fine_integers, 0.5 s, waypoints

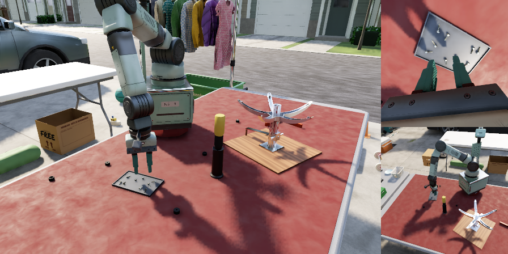R -137 -432 52, 0 0 -100, -100 -5 0, 34. Camera -134 -1239 548, 18 90 -40, 98 -19 1
-13680,-43232,5209,-22783,21609,18,3402

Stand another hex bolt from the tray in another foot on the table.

-13736,-43166,3957,-22802,21639,0,1202
